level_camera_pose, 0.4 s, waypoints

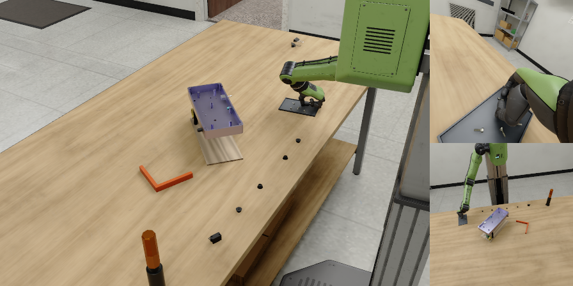R 351 936 1546, -1 97 25, 100 1 2, 3, tips 17 34 106, 18 60 108, 6 43 74, -10 40 66. Base. Camera 937, -2 58 81, 100 4 0
R588734636499597525600501502003t500500500i500500500m500500500r500500500 B500500500

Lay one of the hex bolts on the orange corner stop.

R588735637499597525600501501003
